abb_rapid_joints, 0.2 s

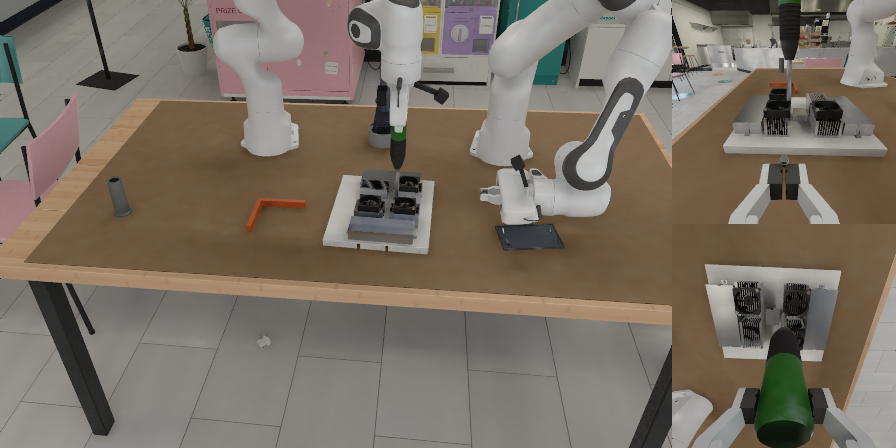R joints 14 7 35 118 -5 56 -39, 437 62 289, -1 0 -100, 100 0 -1, 37. L joints -69 47 46 139 50 66 23, 449 278 104, -1 -100 -1, -100 1 -1, 2. Camera 1746 107 939, -80 -12 -59, -13 99 -3
T_ROB_R: MoveAbsJ [13.8,6.8,35.3,118.2,-4.6,56.3,-38.7], vmax, fine, tool0;
T_ROB_R: g_MoveTo 36.9;
T_ROB_L: MoveAbsJ [-68.8,47.4,46.4,139.0,50.2,66.2,22.6], vmax, fine, tool0;
T_ROB_L: g_MoveTo 2.3;

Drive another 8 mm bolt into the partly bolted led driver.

T_ROB_R: MoveAbsJ [13.8,6.9,35.3,118.5,-4.7,55.7,-38.7], vmax, fine, tool0;
T_ROB_R: g_MoveTo 0.0;
T_ROB_L: g_MoveTo 4.5;
